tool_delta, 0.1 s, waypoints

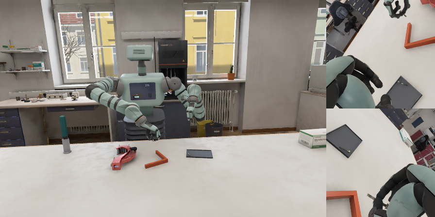R -59 398 966, 9 99 -6, 94 -11 -33, 0, tips 15 33 90, 16 45 91, 5 37 57. L 153 339 1129, 0 100 0, 28 0 96, 7, tips 15 -25 91, 15 -54 92, 5 -36 62. Base. Camera 515, -1 22 98, 100 3 0

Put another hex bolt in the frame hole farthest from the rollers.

R477487497499492483501t500501499i500499500m500500500 L500500500500500501499t500499499m500500499 B500500500
